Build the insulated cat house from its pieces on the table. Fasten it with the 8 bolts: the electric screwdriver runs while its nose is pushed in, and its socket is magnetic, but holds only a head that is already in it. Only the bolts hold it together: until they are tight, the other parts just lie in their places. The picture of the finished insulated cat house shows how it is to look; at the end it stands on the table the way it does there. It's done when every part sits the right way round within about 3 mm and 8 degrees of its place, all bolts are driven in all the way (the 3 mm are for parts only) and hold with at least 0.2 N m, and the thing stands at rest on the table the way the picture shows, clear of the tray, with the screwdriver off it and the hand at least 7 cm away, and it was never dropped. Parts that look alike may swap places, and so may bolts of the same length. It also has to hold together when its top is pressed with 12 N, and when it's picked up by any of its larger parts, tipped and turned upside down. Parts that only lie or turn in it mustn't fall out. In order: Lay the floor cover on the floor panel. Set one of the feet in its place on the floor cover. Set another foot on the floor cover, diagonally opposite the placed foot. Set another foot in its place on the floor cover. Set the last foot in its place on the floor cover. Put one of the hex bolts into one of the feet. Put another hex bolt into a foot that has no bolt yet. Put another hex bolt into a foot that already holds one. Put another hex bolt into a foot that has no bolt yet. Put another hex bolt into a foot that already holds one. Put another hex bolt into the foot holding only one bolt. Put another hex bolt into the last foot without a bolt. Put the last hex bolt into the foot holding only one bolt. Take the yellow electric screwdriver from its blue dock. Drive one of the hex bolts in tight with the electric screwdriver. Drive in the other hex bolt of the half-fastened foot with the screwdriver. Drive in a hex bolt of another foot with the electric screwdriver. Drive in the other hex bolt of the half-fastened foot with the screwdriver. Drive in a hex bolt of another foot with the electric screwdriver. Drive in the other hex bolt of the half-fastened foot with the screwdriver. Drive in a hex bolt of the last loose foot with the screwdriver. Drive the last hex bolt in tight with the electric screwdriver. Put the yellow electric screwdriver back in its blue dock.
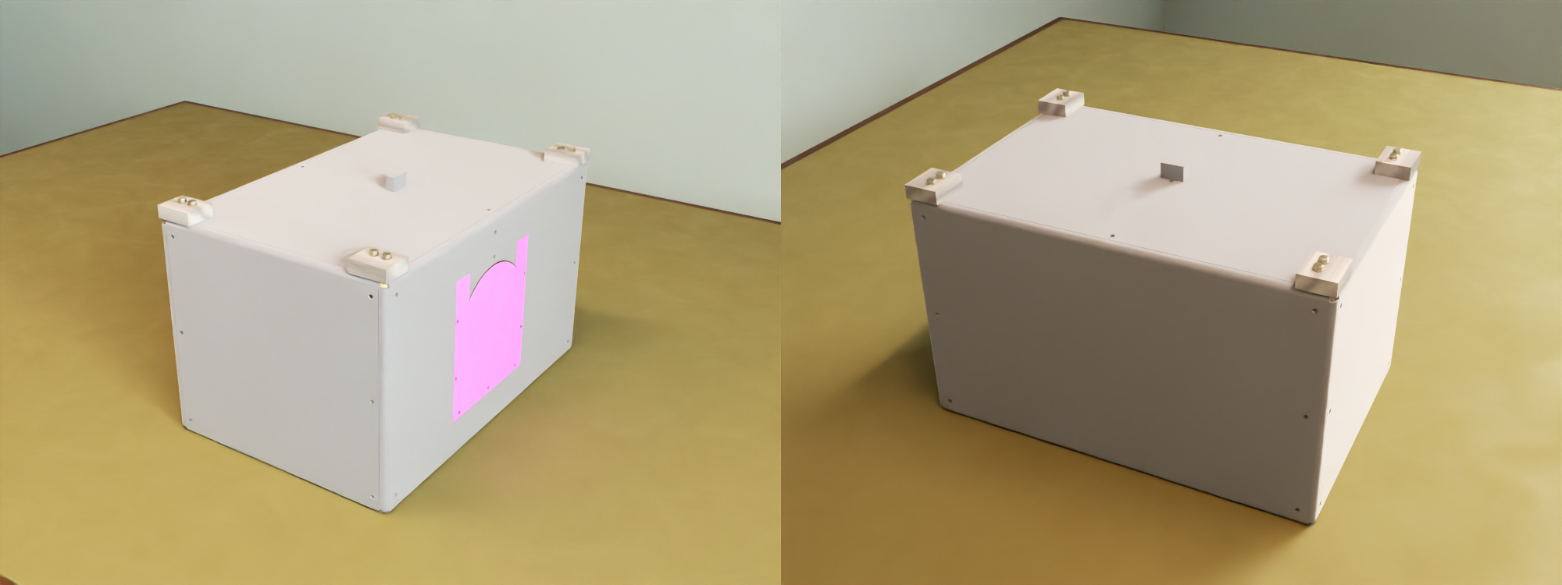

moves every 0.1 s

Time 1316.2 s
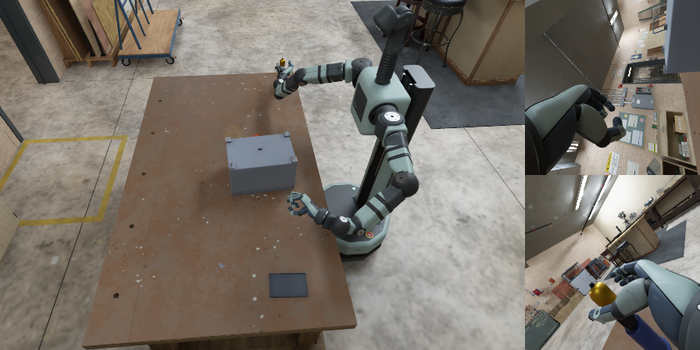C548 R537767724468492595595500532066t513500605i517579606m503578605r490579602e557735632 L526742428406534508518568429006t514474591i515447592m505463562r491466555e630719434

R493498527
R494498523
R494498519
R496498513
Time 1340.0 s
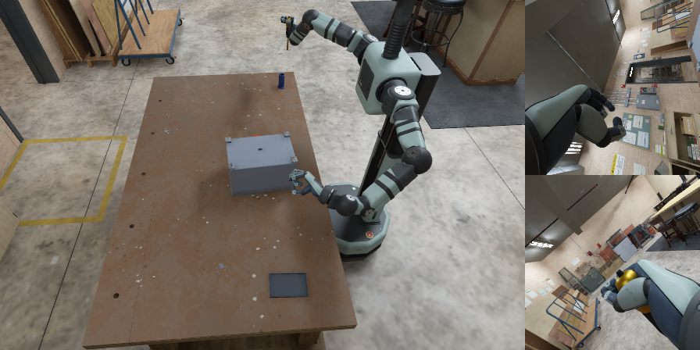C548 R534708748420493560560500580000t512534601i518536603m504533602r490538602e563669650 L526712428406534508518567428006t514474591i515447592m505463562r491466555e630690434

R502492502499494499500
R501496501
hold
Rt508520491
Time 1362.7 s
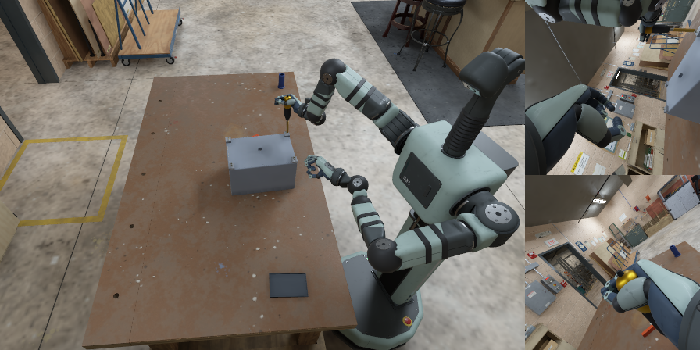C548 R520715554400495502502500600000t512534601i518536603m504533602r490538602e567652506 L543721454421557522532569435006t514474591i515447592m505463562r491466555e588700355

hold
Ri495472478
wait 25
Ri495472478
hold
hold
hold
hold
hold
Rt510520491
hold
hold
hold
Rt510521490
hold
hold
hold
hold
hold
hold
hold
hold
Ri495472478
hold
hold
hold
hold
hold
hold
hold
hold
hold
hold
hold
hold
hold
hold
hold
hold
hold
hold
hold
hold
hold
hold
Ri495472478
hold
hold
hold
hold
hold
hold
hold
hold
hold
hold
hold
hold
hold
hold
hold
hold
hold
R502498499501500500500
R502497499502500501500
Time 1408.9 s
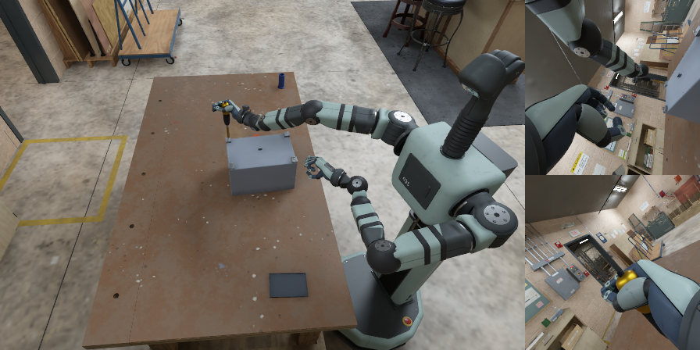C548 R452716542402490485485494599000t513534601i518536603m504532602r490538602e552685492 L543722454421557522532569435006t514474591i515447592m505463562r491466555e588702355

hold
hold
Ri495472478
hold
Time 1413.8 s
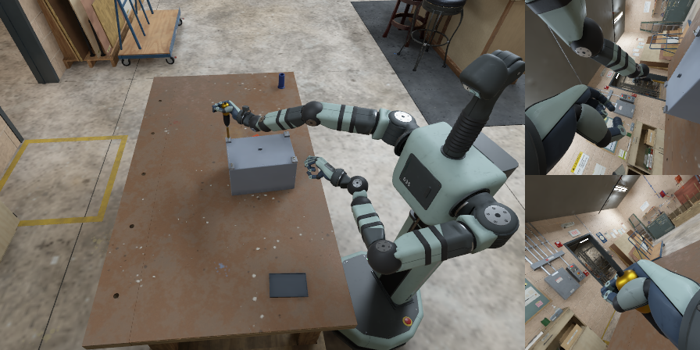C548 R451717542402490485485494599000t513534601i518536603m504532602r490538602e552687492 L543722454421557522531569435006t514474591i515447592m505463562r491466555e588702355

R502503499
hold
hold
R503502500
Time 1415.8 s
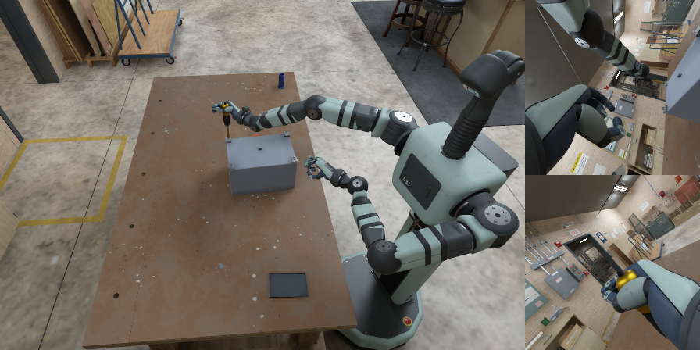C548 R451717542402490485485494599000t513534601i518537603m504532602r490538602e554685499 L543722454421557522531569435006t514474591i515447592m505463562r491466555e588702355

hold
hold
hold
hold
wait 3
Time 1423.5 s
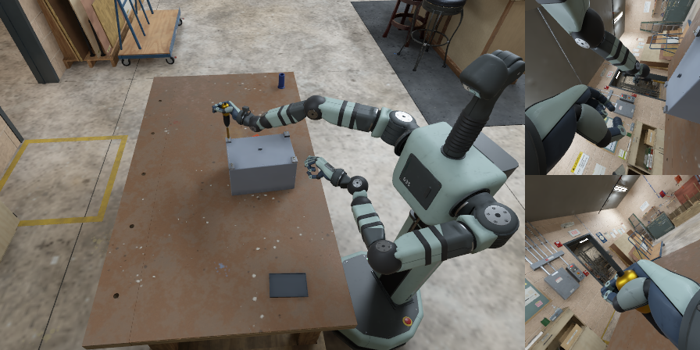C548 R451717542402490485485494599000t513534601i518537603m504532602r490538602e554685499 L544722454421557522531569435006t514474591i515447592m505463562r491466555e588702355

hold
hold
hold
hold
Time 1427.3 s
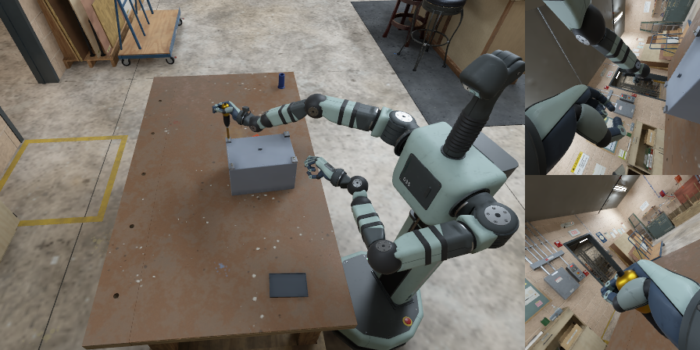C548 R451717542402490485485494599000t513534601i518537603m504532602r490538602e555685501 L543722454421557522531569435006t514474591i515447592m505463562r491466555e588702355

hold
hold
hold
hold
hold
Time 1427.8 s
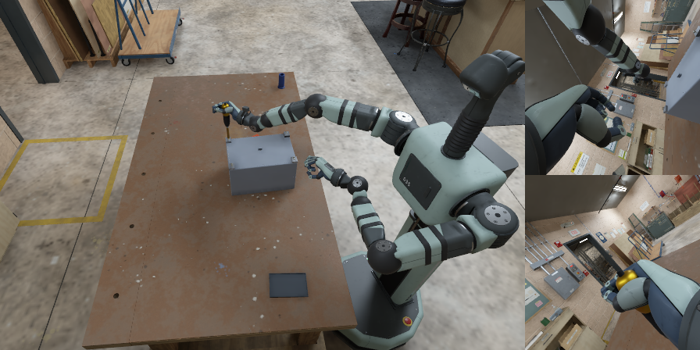C548 R451717542402490485485494599000t513534601i518537603m504532602r490538602e555685501 L543722454421557522531569435006t514474591i515447592m505463562r491466555e588702355

hold
hold
hold
hold
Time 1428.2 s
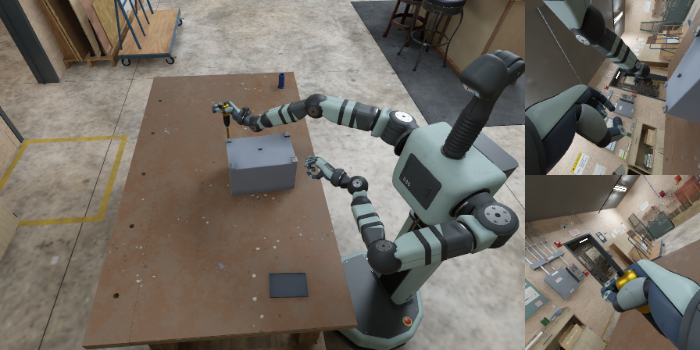C548 R451717542402490485485494599000t513534601i518537603m504532602r490538602e555685501 L543722454421557522531569435006t514474591i515447592m505463562r491466555e588702355

hold
hold
Ri495472478
hold
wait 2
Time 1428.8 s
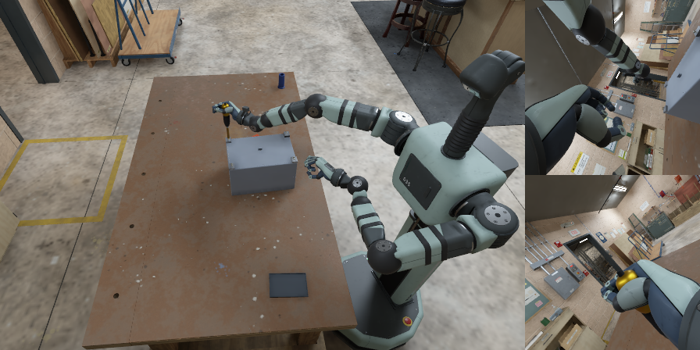C548 R451717542402490485485494599000t513534601i518537603m504532602r490538602e555685501 L543722454421557522531569435006t514474591i515447592m505463562r491466555e588702355

hold
hold
hold
hold
hold
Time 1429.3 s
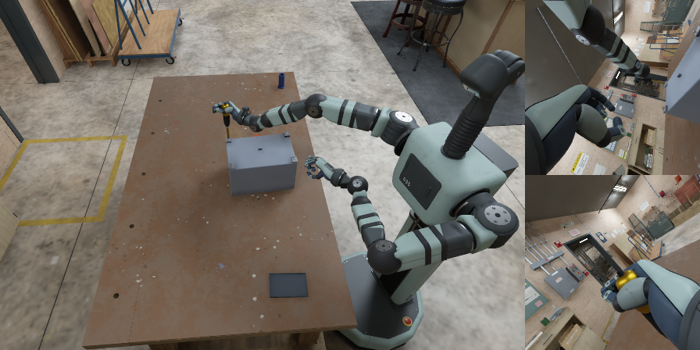C548 R451717542402490485485494599000t513534601i518537603m504532602r490538602e555685501 L543722454421557522531569435006t514474591i515447592m505463562r491466555e588702355

hold
hold
hold
hold
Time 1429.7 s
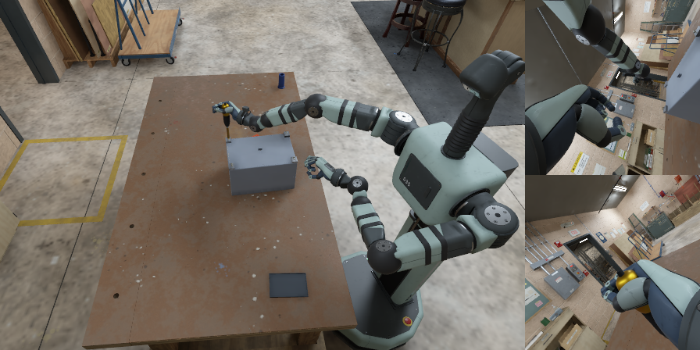C548 R451717542402490485485494599000t513534601i518537603m504532602r490538602e555685501 L543722454421557522531569435006t514474591i515447592m505463562r491466555e588702355

hold
hold
hold
hold
hold
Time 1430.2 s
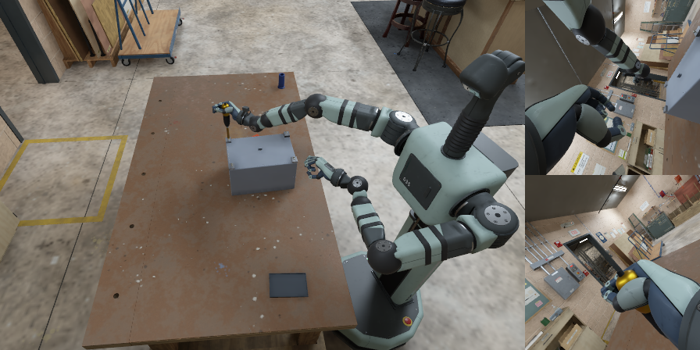C548 R451717542402490485485494599000t513534601i518537603m504532602r490538602e555685501 L543722454421557522531569435006t514474591i515447592m505463562r491466555e588702355

hold
hold
Ri495472478
hold
hold
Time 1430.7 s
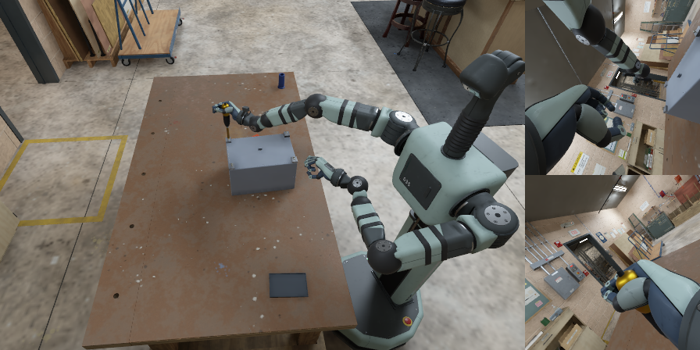C548 R451717542402490485485494599000t513534601i518537603m504532602r490538602e555685501 L543722454421557522531569435006t514474591i515447592m505463562r491466555e588702355

hold
hold
hold
hold
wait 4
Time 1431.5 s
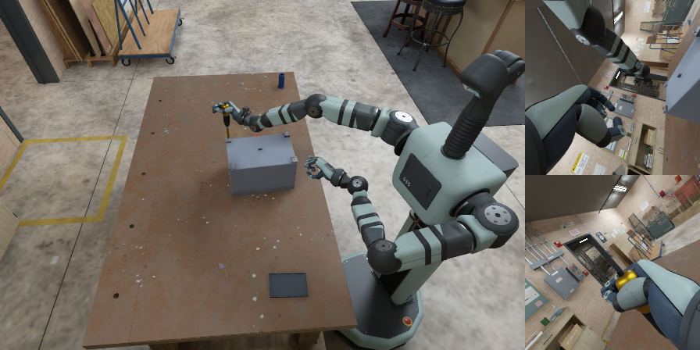C548 R451717542402490485485494599000t513534601i518537603m504532602r490538602e555685501 L543722454421557522531569435006t514474591i515447592m505463562r491466555e588702355

hold
hold
hold
hold
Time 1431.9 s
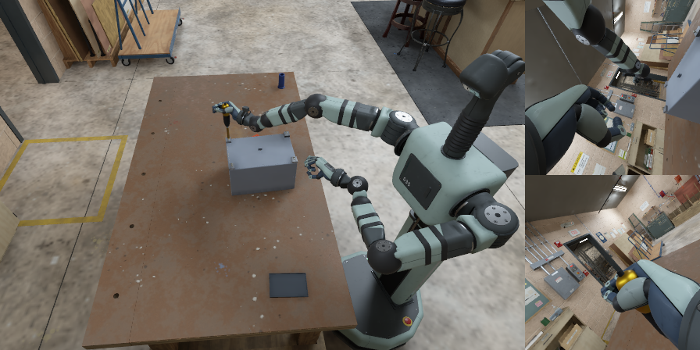C548 R451717542402490485485494599000t513534601i518537603m504532602r490538602e555685501 L543722454421557522531569435006t514474591i515447592m505463562r491466555e588702355

R502501499
hold
R502500499t510520490
hold
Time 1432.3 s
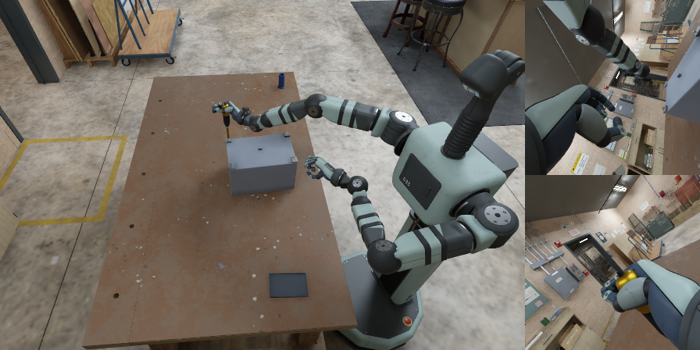C548 R451717542402490485485494599000t513534601i518537603m504532602r490538602e555685501 L543722454421557522531569435006t514474591i515447592m505463562r491466555e588702355

hold
R503500500
hold
R503500500
hold
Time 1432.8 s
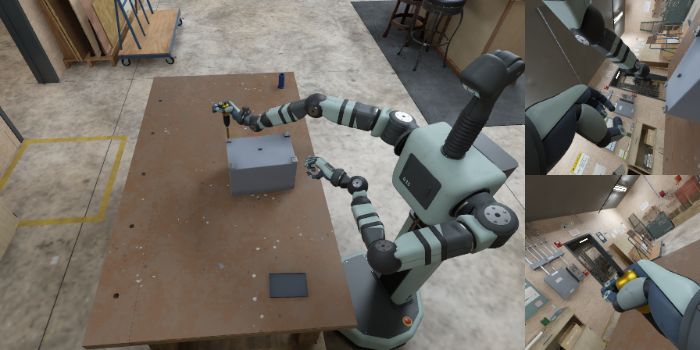C548 R451717542402490485485494599000t513534601i518537603m504532602r490538602e555684501 L543722454421557522531569435006t514474591i515447592m505463562r491466555e588702355

R503499499
Rt510520491i495472478
R502498499
hold
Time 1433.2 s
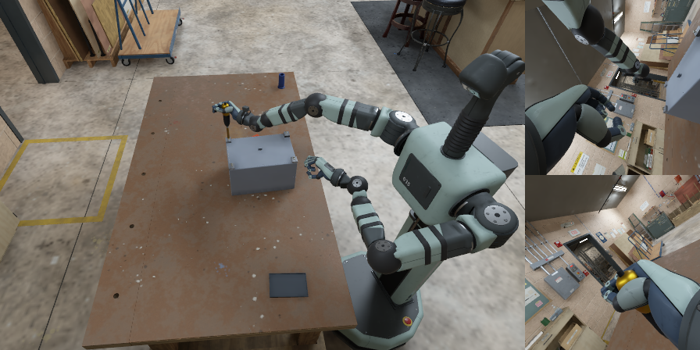C548 R451717542402490485485494599000t513534601i518537603m504532602r490538602e555684501 L543722454421557522532569435006t514474591i515447592m505463562r491466555e588702355

R503497499
R503497499
hold
R502496498
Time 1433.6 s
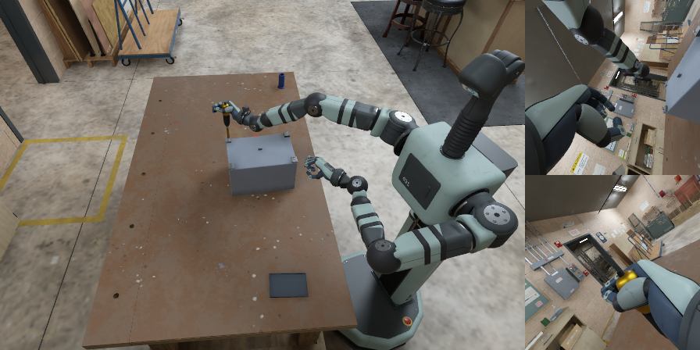C548 R451717542402490485485494599000t513534601i518536603m504532602r490538602e555683501 L543722454421557522532569435006t514474591i515447592m505463562r491466555e588702355

hold
hold
hold
hold
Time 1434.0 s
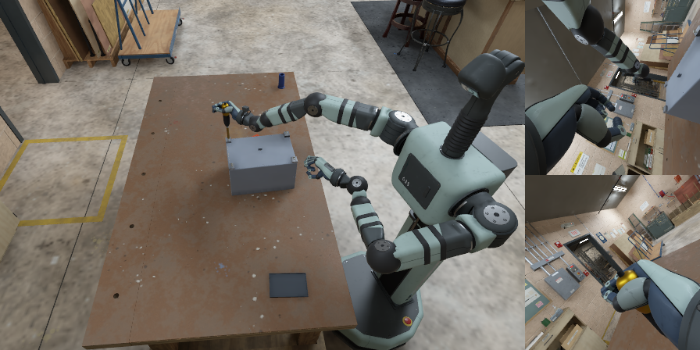C548 R451717542402490485485494599000t513534601i518536603m504532602r490538602e555683501 L543722454421557522532569435006t514474591i515447592m505463562r491466555e588702355

hold
hold
hold
hold
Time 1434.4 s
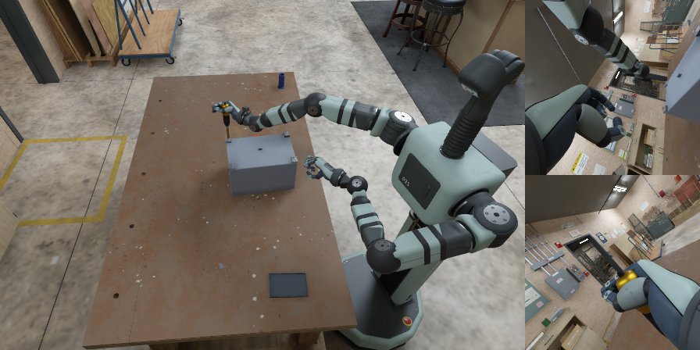C548 R451717542402489485485494599000t513534601i518536603m504532602r490538602e555683501 L543722454421557522532569435006t514474591i515447592m505463562r491466555e588702355

hold
hold
Ri495472478
hold
hold
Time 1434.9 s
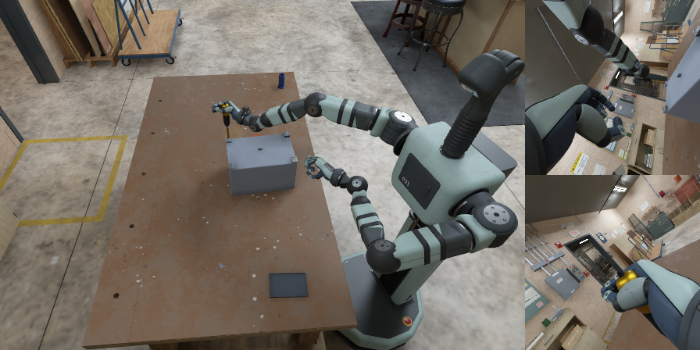C548 R451717542402489485485494599000t513534601i518536603m504532602r490538602e555683501 L543722454421557522532569435006t514474591i515447592m505463562r491466555e588702355

hold
hold
hold
hold
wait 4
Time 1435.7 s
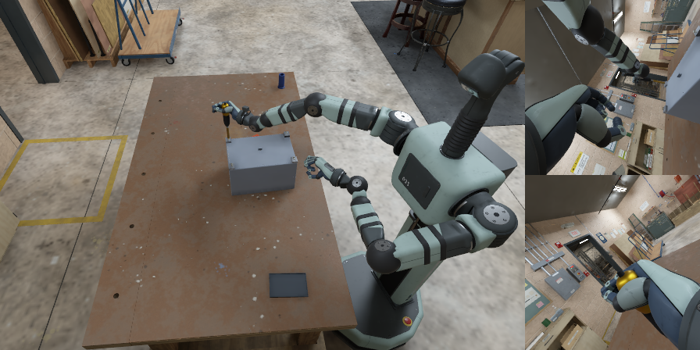C548 R451717542402489485485494599000t513534601i518536603m504532602r490538602e555683501 L543722454421557522532569435006t514474591i515447592m505463562r491466555e588702355

hold
hold
hold
hold
hold
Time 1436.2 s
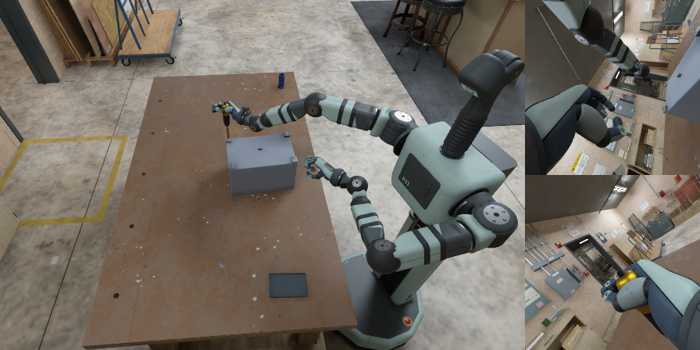C548 R451717542402489485485494599000t513534601i518536603m504532602r490538602e555683501 L543722454421557522532569435006t514474591i515447592m505463562r491466555e588702355

hold
Rt510520490
hold
hold
hold
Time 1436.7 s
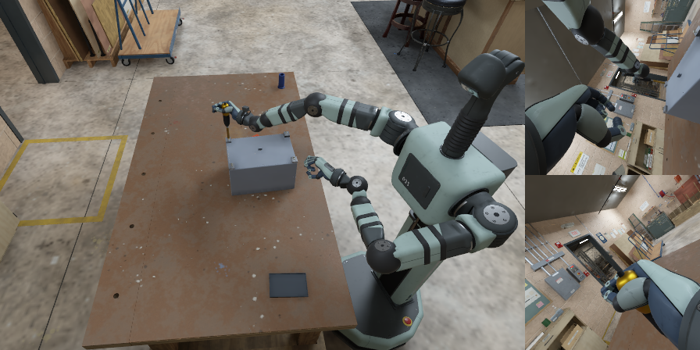C548 R451717542402489485485494599000t513534601i518537603m504532602r490538602e555683501 L543722454421557522532569435006t514474591i515447592m505463562r491466555e588702355

hold
hold
hold
Ri495472478
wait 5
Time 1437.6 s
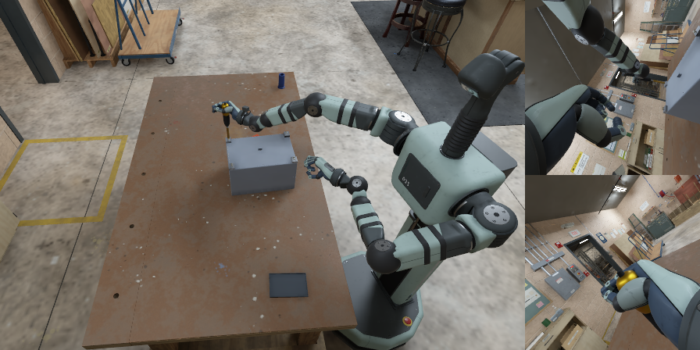C548 R451717542402489485485494599000t513534601i518537603m504532602r490538602e555683501 L543722454421557522532569435006t514474591i515447592m505463562r491466555e588702355

hold
hold
hold
hold
hold
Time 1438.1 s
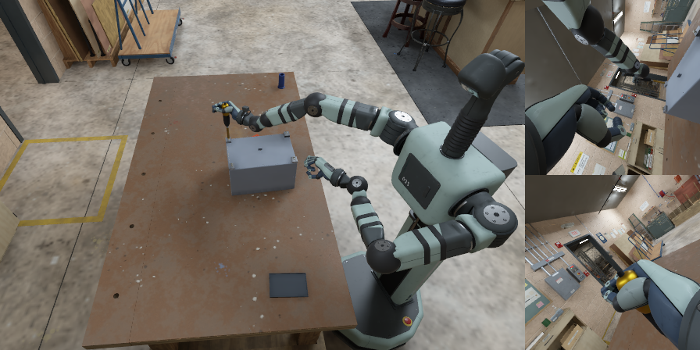C548 R451717542402489485485494599000t513534601i518537603m504532602r490538602e555683501 L543722454421557522532569435006t514474591i515447592m505463562r491466555e588702355

hold
hold
hold
hold
hold
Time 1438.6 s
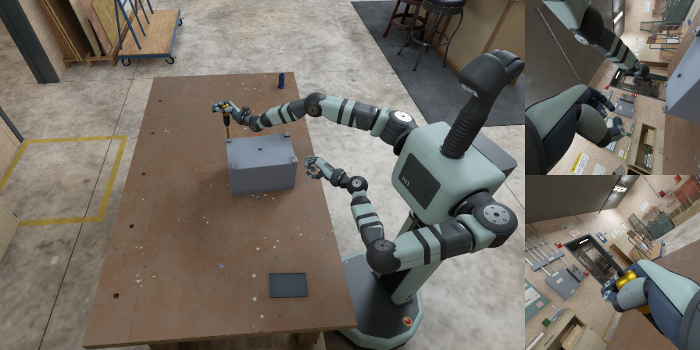C548 R451717542402489485485494599000t513534601i518537603m504532602r490538602e555683501 L543722454421557522532569435006t514474591i515447592m505463562r491466555e588702355

hold
hold
hold
hold
Ri495472478
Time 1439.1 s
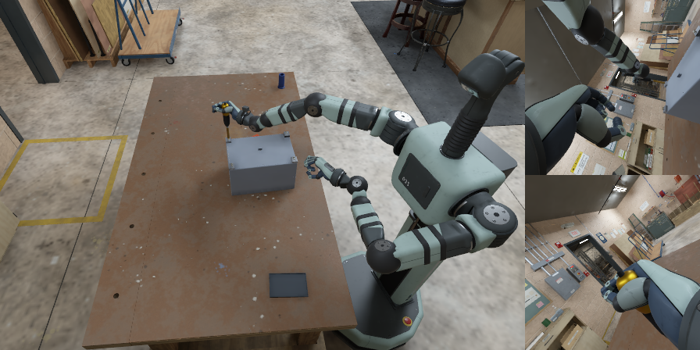C548 R451717542402489485485494599000t513534601i518537603m504532602r490538602e555683501 L543722454421557522532569435006t514474591i515447592m505463562r491466555e588702355

hold
hold
hold
hold
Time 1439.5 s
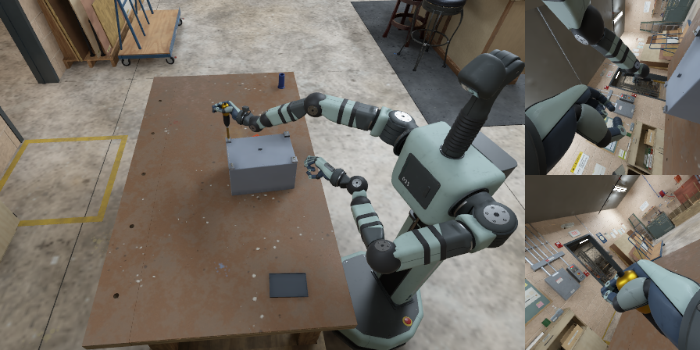C548 R451717542402489485485494599000t513534601i518537603m504532602r490538602e555683501 L543722454421557522532569435006t514474591i515447592m505463562r491466555e588702355

hold
hold
hold
hold
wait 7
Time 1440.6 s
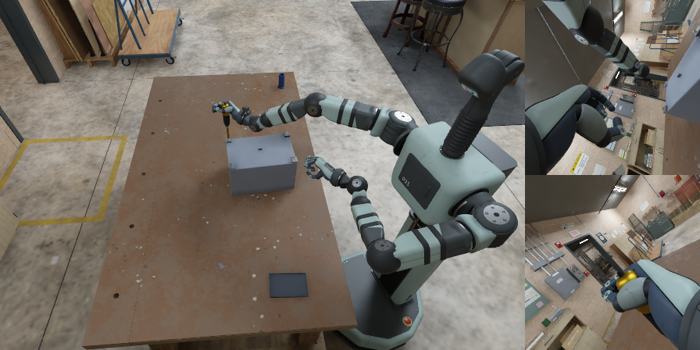C548 R451717542402489485485494599000t513534601i518537603m504532602r490538602e555683501 L543722454421557522532569435006t514474591i515447592m505463562r491466555e588702355

hold
hold
Rt510520491
hold
Ri495472478
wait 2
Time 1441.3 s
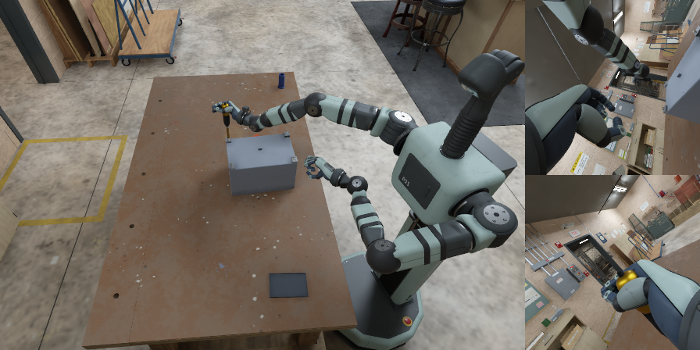C548 R451717542402489485485494599000t513534601i518536603m504532602r490538602e555683501 L543722454421557522532569435006t514474591i515447592m505463562r491466555e588702355

Rt510520490
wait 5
Rt510520491
hold
hold
hold
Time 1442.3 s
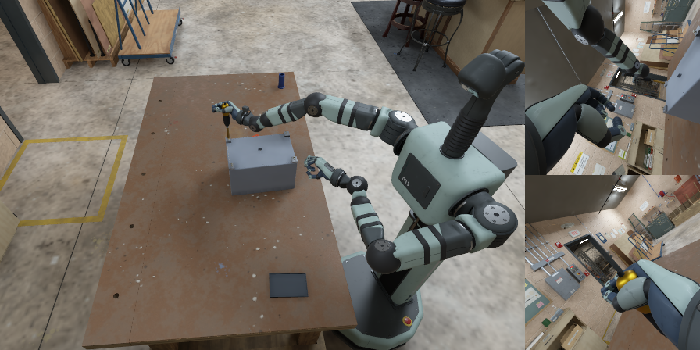C548 R451717542402489485485494599000t513534601i518536603m504532602r490538602e555683501 L543722454421557522532569435006t514474591i515447592m505463562r491466555e588702355

hold
Rt510520490
hold
hold
hold
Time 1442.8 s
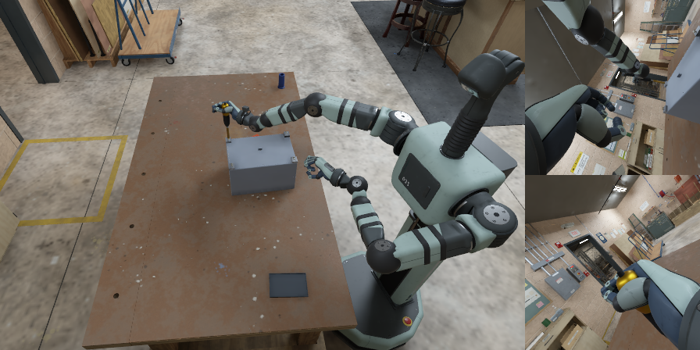C548 R451717542402489485485494599000t513534601i518537603m504532602r490538602e555683501 L543722454421557522532569435006t514474591i515447592m505463562r491466555e588702355

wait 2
Ri495472478
hold
Rt510520491
hold
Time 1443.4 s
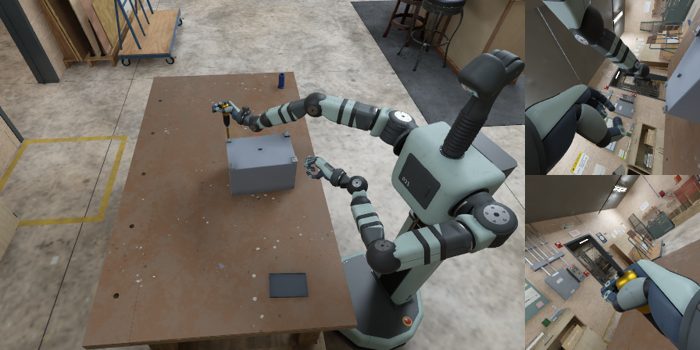C548 R451717542402489485485494599000t513534601i518537603m504532602r490538602e555683501 L543722454421557522532569435006t514474591i515447592m505463562r491466555e588702355

hold
hold
hold
Rt510520490
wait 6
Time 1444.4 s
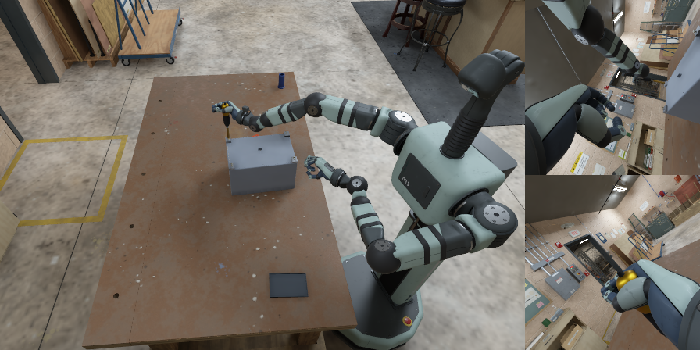C548 R451717542402489485485494599000t513534601i518537603m504532602r490538602e555683501 L543722454421557522532569435006t514474591i515447592m505463562r491466555e588702355

hold
hold
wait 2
Rt510520491
hold
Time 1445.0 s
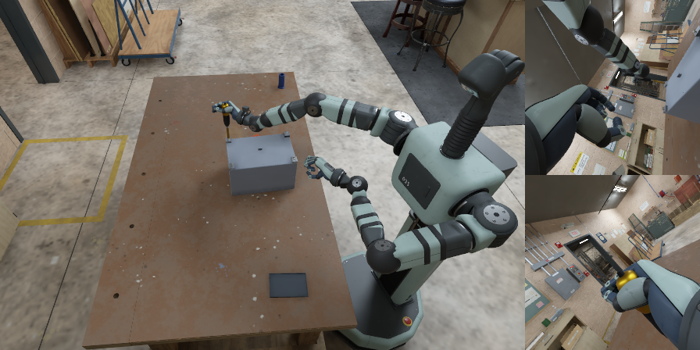C548 R451717542402489485485494599000t513534601i518537603m504532602r490538602e555683501 L543722454421557522532569435006t514474591i515447592m505463562r491466555e588702355

Ri495472478
hold
hold
Rt510520490
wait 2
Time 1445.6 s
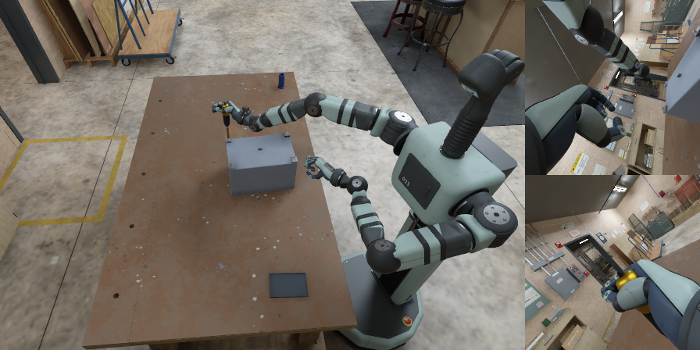C548 R451717542402489485485494599000t513534601i518537603m504532602r490538602e555683501 L543722454421557522532569435006t514474591i515447592m505463562r491466555e588702355

hold
hold
hold
hold
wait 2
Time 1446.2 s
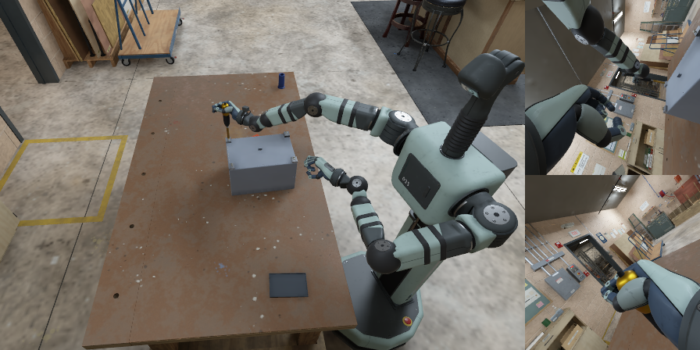C548 R451717542402489485485494599000t513534601i518537603m504532602r490538602e555683501 L543722454421557522532569435006t514474591i515447592m505463562r491466555e588702355

hold
hold
hold
Rt510520491
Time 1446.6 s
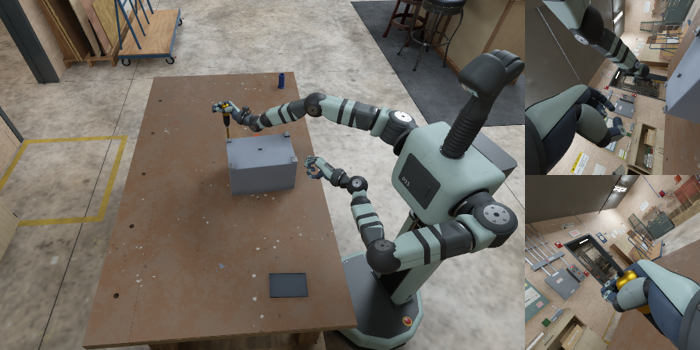C548 R451717542402489485485494599000t513534601i518537603m504532602r490538602e555683501 L543722454421557522532569435006t514474591i515447592m505463562r491466555e588702355

hold
hold
Ri495472478
hold
Rt510520490
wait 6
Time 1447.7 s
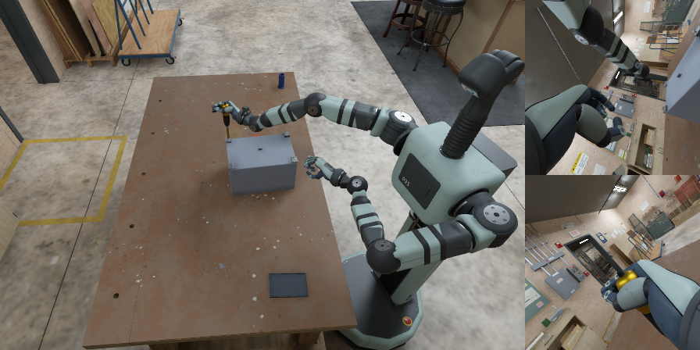C548 R451717542402489485485494599000t513534601i518537603m504532602r490538602e555683501 L543722454421557522532569435006t514474591i515447592m505463562r491466555e588702355

hold
hold
hold
hold
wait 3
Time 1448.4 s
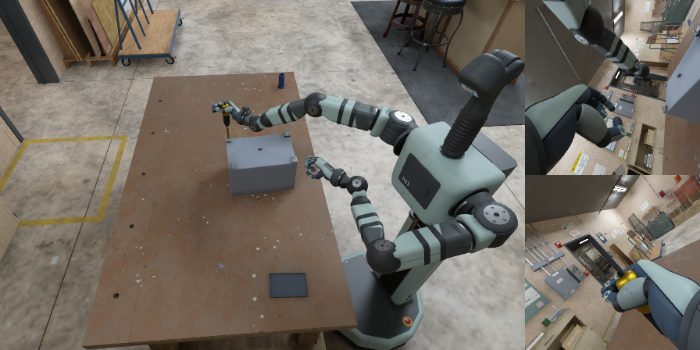C548 R451717542402489485485494599000t513534601i518537603m504532602r490538602e555683501 L543722454421557522532569435006t514474591i515447592m505463562r491466555e588702355

hold
hold
Rt510520491
hold
hold
